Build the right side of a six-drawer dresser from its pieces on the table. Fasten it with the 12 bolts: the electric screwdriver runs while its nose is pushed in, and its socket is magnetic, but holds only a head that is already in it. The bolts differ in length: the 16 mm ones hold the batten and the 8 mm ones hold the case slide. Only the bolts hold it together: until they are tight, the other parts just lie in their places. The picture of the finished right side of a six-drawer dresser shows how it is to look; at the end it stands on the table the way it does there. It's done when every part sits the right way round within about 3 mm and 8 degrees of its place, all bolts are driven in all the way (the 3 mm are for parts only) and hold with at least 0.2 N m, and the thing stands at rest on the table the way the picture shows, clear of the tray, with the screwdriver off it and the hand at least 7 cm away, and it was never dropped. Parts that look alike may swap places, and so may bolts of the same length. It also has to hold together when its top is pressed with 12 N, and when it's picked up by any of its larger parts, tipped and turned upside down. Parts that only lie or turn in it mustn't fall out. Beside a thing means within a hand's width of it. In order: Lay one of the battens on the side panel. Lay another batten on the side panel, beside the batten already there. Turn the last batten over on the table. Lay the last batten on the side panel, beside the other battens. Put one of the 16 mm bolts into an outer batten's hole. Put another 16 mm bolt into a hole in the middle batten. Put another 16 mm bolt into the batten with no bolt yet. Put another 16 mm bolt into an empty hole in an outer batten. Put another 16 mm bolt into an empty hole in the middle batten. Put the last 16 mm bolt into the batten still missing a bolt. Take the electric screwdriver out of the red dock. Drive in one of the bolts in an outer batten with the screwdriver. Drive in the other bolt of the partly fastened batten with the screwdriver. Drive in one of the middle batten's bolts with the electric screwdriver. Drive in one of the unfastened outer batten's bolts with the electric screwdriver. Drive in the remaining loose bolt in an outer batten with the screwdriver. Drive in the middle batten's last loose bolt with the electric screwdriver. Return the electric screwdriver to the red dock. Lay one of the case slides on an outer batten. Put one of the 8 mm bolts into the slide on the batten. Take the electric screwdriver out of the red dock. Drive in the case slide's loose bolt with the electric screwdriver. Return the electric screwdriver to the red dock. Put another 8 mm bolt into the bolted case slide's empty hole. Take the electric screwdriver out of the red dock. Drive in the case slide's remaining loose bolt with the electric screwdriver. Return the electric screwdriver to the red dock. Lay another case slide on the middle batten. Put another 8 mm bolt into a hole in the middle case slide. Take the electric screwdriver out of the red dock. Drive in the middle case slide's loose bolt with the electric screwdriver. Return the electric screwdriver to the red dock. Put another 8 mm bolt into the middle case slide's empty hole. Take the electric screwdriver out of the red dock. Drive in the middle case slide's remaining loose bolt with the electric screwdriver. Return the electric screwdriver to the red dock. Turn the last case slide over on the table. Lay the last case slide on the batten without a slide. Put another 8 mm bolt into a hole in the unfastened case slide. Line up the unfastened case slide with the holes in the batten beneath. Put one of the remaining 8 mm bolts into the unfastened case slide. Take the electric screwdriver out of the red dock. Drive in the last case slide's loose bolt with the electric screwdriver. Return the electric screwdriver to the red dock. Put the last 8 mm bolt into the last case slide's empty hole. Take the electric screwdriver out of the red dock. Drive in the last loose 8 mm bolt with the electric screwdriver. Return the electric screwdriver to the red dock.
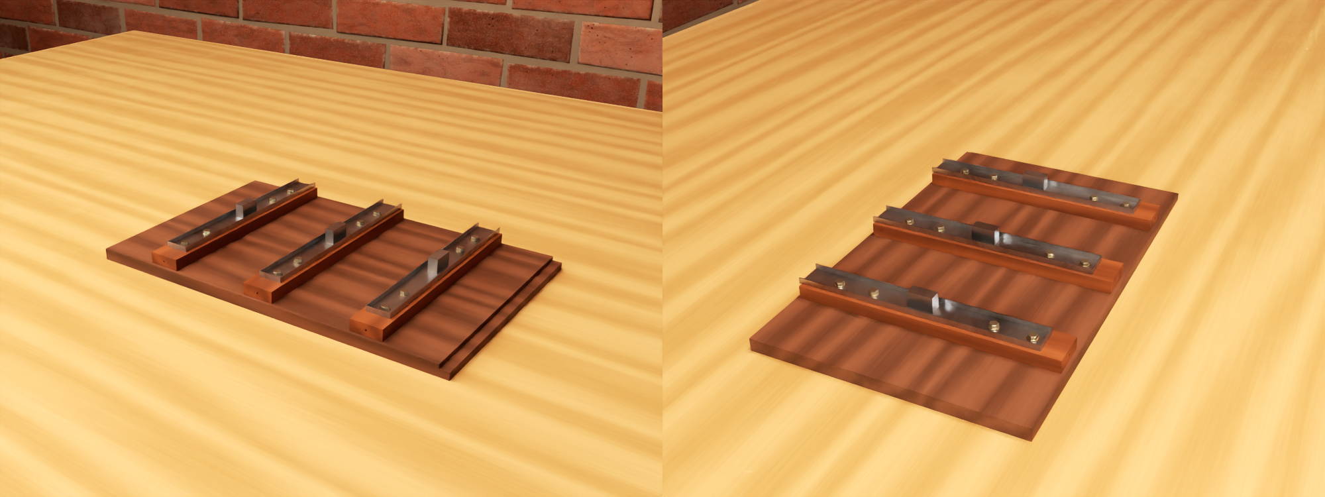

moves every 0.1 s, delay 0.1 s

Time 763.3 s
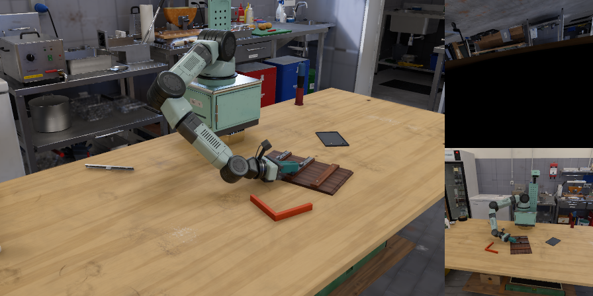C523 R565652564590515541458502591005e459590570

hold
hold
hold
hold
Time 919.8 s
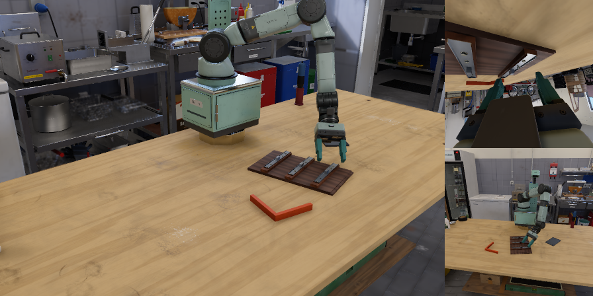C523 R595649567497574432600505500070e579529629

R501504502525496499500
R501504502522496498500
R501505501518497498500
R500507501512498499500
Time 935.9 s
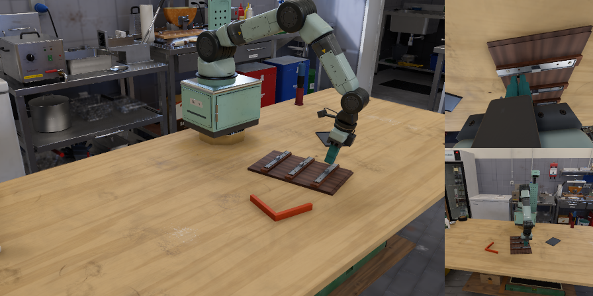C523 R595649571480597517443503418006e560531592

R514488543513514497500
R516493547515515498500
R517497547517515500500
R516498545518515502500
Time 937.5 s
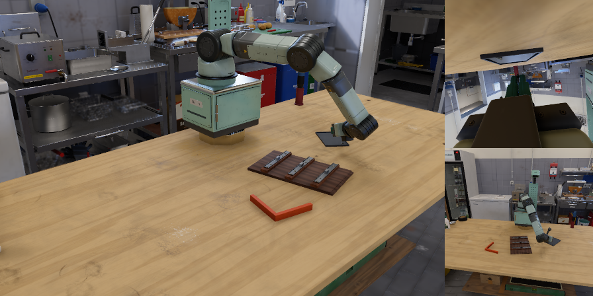C523 R616651640483537591402502481006e573569596

R501513502501501501500
R499511501
R499506500
hold
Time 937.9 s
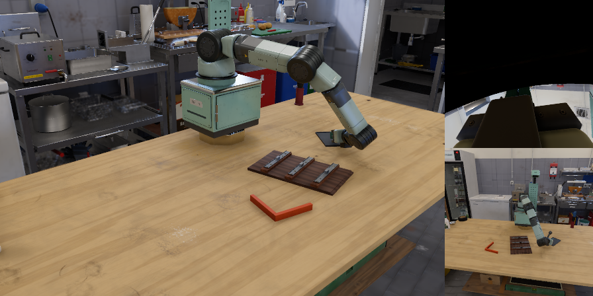C523 R616656641483534592402500482006e573574597

hold
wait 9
R500501500
R501502500
R502503500
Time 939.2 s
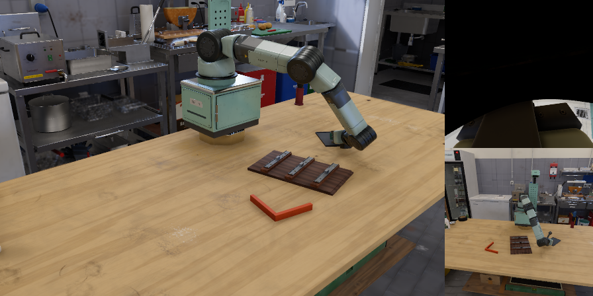C523 R616656641483535592402500482006e573575597

R502503500
R501503500
hold
hold
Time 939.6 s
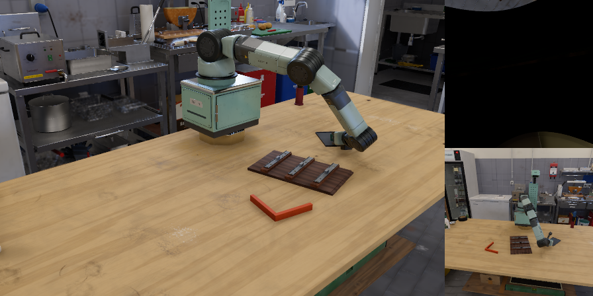C523 R616657641483535592402500482006e573576597

hold
hold
R500500500500499500514
R500500500500499500506
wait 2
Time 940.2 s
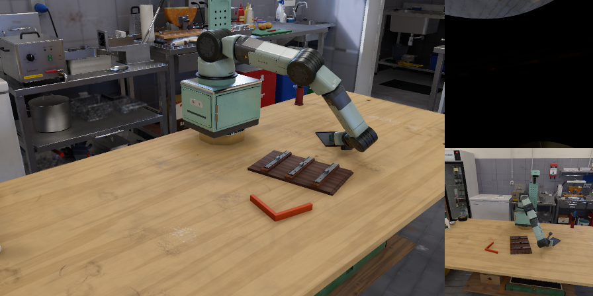C523 R616657641482535592402500481012e573576598

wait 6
R500499501
R501496501
R501493501500500500514
R500490501
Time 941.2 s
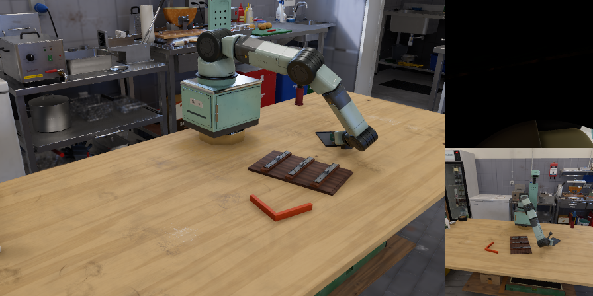C523 R617656642482535592402500481012e574575598

R500490500
R500494500
hold
hold
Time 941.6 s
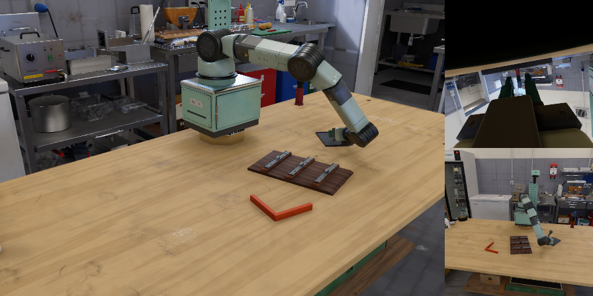C523 R617653642482535592402500481026e573572597

hold
hold
hold
hold
hold
R500499500
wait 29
R500499500500500499500
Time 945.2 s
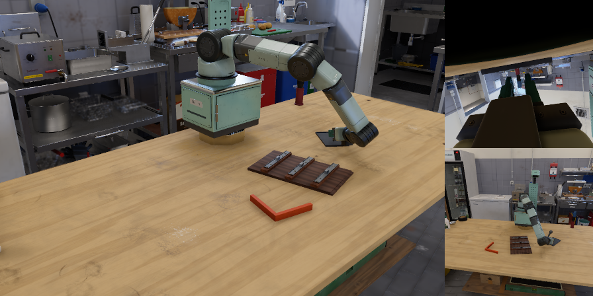C523 R617653642482535592402500481026e573572597

R500495499499499495500
R500491499498496490500
R501493499496493483500
R501497499494490476500
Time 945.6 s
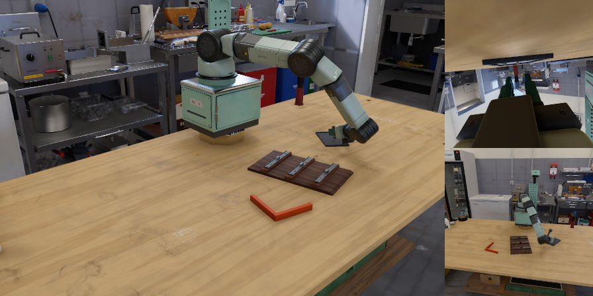C523 R617650642482540590404514475026e573566596

R500501499493488474500
R500502499493486473500
R500502499493484474500
R500503499492484474500
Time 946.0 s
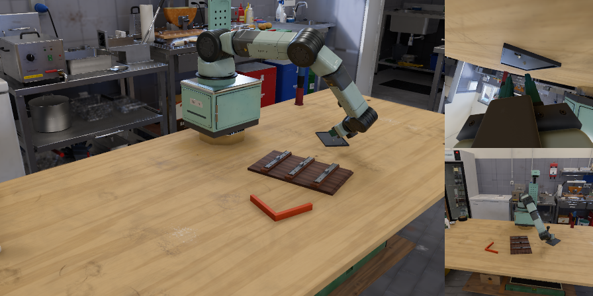C523 R617651641484556582424545454026e572558595

R500503499492483475500
R500502498492482477500
R499502498492481477500
R499502498492480478500
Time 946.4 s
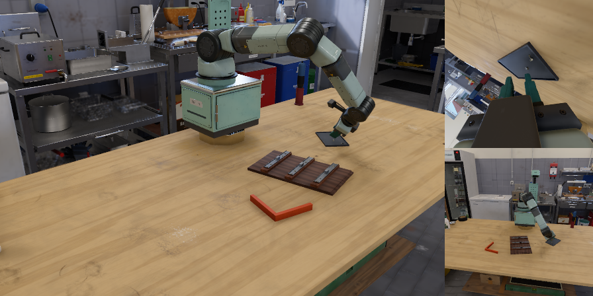C523 R617652641486570570459561432026e570550595

R500503498492479479500
R500502498492478480500
R500502498491477481500
R500502498491477482500
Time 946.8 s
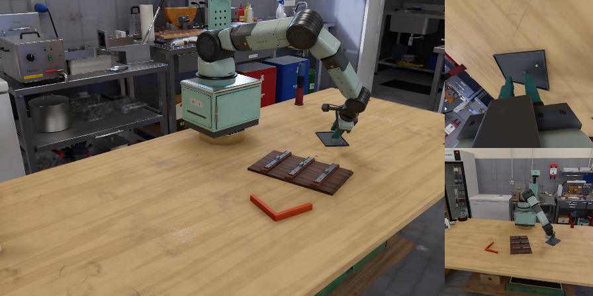C523 R617653640489582556504557418026e570544597

R500502498491476483500
R500501498491475484500
R500501498491475485500
R500501498491475487500
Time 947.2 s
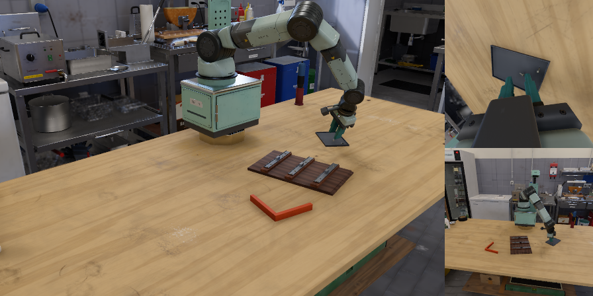C523 R617654639492591541547540421026e570538601

R500501498490473488500
R500500498489473489500
R500500497489472490500
R499501497490472491500
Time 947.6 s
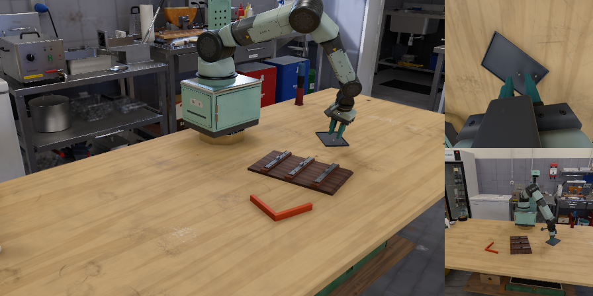C523 R617654638494597524580519444026e572532608

R499501497490472492500
R500501498489473493500
R501501498489473495500
R501501498490475496500
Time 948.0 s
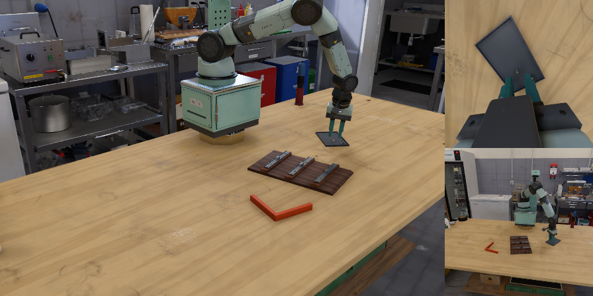C523 R617654637498600507598503480026e575528617

R500502498492480498500
R499504498493484499500
R500507499496491499500
R500508500498496499500
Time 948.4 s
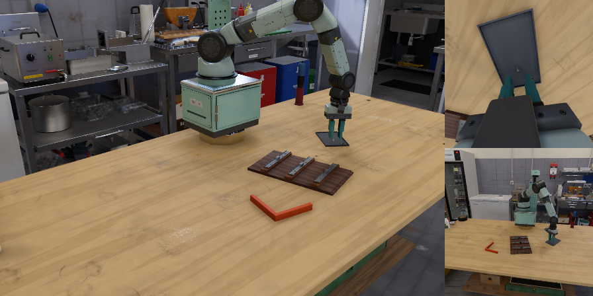C523 R617656636500600497600500504026e577527623

R500506500499499500500
R500502500
hold
hold
hold
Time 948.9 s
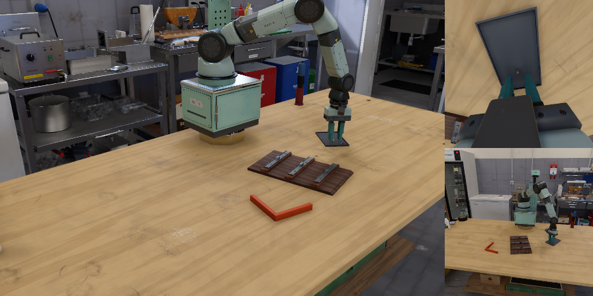C523 R617658636500600496600500505026e578528624

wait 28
R500500500500500500496
hold
hold
R500500500500500500496
hold
R500500500500500500496
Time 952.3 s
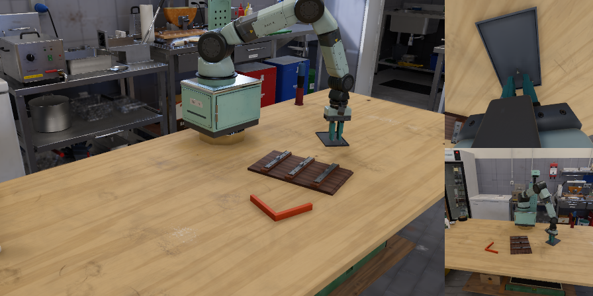C523 R617658636500600496600500505019e578528624

hold
hold
R500501500
R500503500
R500506500500501500500
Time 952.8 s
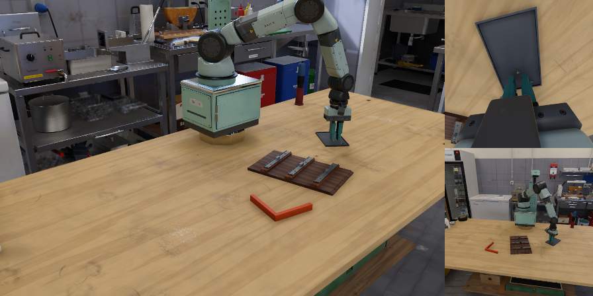C523 R617658636500600496600500505015e578529624

R500507500500501500503
R500506500
R500503500
R500501500500500500496
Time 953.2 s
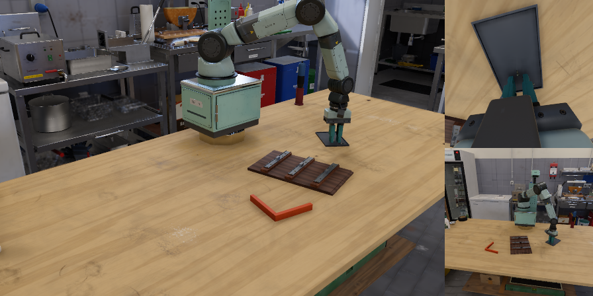C523 R617660636500600497600500504018e579531625

hold
R499500500500500500496
hold
hold
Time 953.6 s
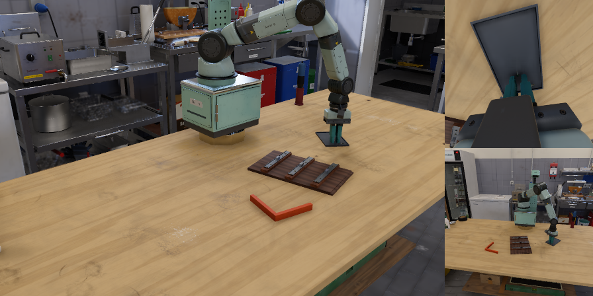C523 R617661636500600497600500504012e579531625

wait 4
R501500500500500500496
hold
R500500500500500500496
hold
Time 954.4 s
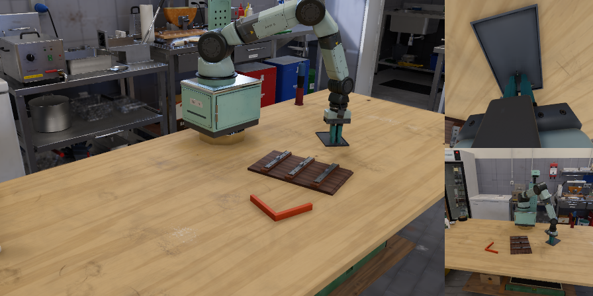C523 R617661636500600497600500504006e579531625

R500500500500500500497
hold
hold
hold
R500500500500500500504
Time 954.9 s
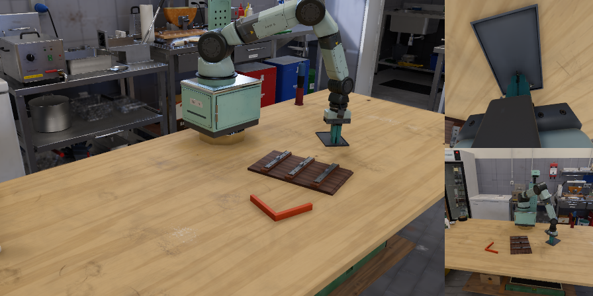C523 R617661636500600497600500504005e579531625

hold
hold
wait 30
R499498500
R499489498499500500500
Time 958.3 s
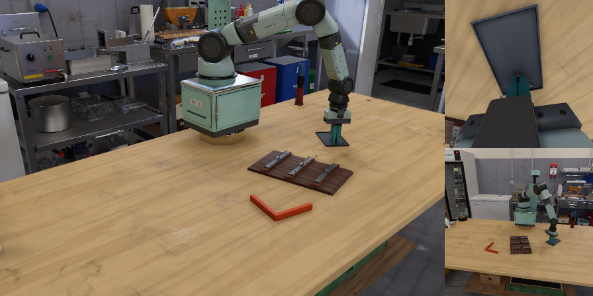C523 R617660636500600497600500504005e579530625

R499479494497501500500
R495476481490503499500e492476515
R490478466482506498500
R488483456477507498500
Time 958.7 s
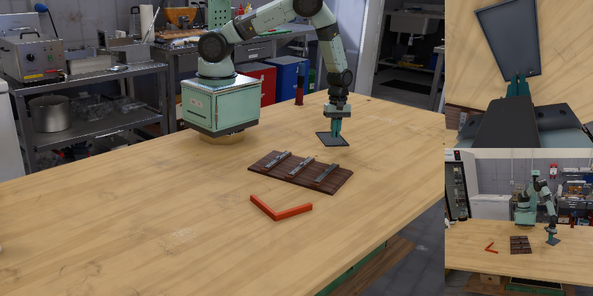C523 R614651628502598482600498499005e576521631

R487488453474508499500
R487492453473508500500
R486493454473508502500
R486494454473508503500
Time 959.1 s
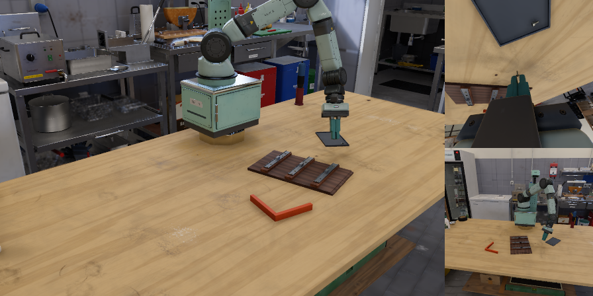C523 R609647608497585447599496489005e579523650

R486494453473508504500
R486494452473508505500
R485494453474509506500
R485496455475509507500
